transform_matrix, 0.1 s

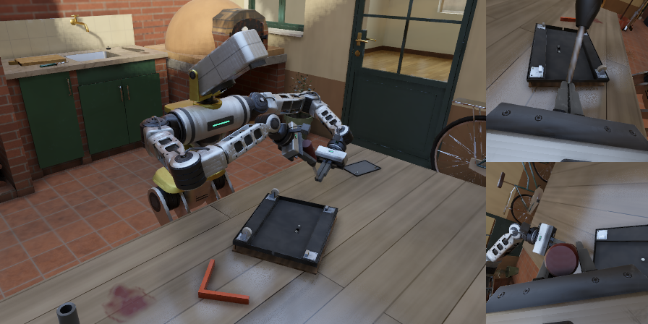R 405 135 232, 26 74 -62, 62 -62 -49, 35. L 385 225 108, 15 -84 -52, -98 -17 0, 2. Base. Camera 1088 -811 748, -66 62 -43, 68 73 1
right matrix: 0.744 0.618 0.255 0.405 0.258 -0.617 0.743 0.135 0.617 -0.487 -0.618 0.232; gripper: 0.035
left matrix: 0.092 -0.985 0.147 0.385 -0.508 -0.174 -0.844 0.225 0.856 0.002 -0.516 0.108; gripper: 0.002
base: 0.000 0.000 0.000

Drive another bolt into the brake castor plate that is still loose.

right matrix: 0.744 0.618 0.253 0.404 0.260 -0.617 0.743 0.135 0.615 -0.487 -0.620 0.231; gripper: 0.025
left matrix: 0.089 -0.985 0.148 0.386 -0.506 -0.173 -0.845 0.222 0.858 0.000 -0.514 0.107; gripper: 0.000
